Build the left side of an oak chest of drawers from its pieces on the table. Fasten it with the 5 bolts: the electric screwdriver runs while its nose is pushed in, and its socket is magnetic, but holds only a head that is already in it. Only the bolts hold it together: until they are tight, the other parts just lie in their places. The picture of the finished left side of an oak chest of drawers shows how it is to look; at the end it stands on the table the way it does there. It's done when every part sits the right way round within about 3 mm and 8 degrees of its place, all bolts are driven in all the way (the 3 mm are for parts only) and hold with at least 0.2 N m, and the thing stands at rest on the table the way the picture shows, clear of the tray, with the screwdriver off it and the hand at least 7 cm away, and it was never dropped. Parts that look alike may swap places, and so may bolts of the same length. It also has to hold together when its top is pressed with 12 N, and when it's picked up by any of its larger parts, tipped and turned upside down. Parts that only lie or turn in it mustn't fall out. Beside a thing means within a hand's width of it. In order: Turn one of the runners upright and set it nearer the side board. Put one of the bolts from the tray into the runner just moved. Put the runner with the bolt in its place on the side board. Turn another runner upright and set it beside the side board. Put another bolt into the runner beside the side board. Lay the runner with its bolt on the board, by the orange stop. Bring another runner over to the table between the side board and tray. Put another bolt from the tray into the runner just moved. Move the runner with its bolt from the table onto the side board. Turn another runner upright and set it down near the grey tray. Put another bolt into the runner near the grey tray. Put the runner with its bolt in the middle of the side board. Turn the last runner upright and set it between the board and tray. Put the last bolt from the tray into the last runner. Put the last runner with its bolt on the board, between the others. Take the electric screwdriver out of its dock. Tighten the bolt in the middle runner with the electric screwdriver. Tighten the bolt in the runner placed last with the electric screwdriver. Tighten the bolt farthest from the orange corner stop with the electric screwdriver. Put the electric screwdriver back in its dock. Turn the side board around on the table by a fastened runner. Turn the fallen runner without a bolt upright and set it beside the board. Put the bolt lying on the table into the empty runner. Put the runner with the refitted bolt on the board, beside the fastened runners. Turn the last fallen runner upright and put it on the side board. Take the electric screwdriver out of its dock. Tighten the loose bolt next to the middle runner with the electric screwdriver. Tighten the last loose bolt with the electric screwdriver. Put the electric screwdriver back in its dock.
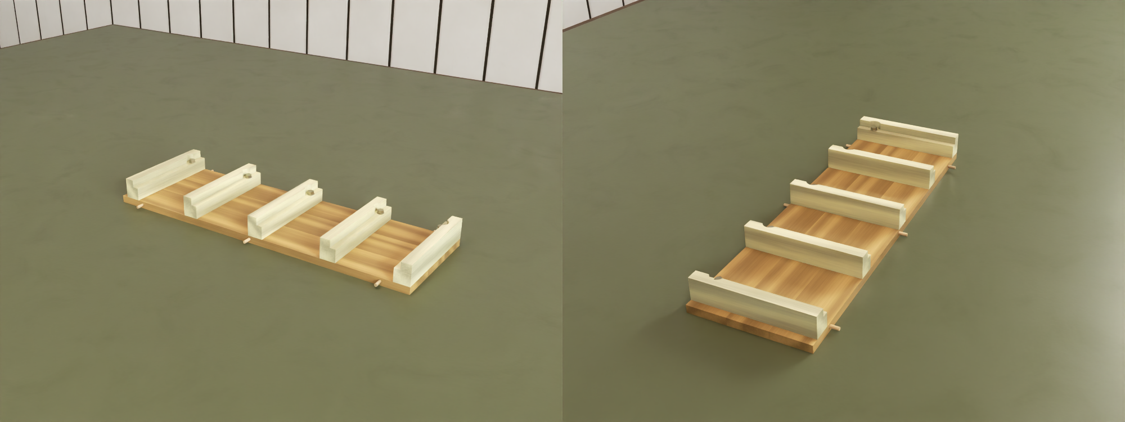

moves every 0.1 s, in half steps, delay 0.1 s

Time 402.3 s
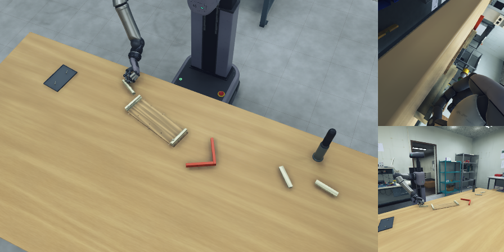C557 R413879563431540440566500425000t515532590i516543592m506537559r491534553e410802649

hold
hold
hold
hold
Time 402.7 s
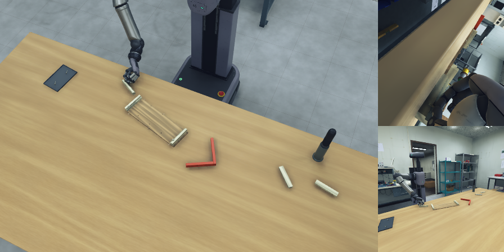C557 R413880563431540440566500425000t515532590i516543592m506537559r491534553e410803648

hold
hold
hold
hold
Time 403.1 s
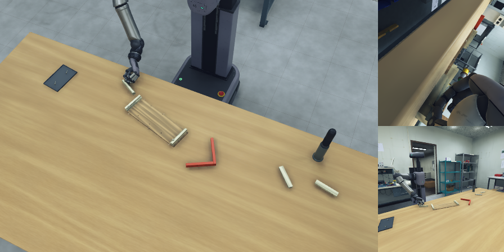C557 R413880563431540440566500425000t515532590i516543592m506537559r491534553e410803648

hold
hold
hold
hold
